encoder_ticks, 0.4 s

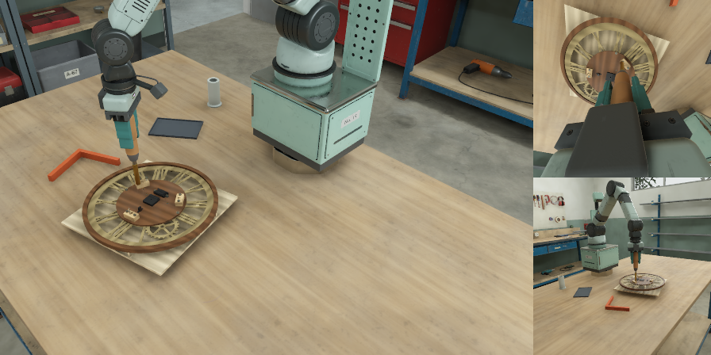R joints 4 36 -12 107 10 38 26, 456 -143 197, 0 -1 -100, -76 -65 1, 34. Camera 889 698 791, -57 -54 -62, -70 71 2
2094,2459,1908,3268,2166,2476,2348,34

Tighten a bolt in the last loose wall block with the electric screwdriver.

2106,2475,1919,3269,2176,2461,2337,0
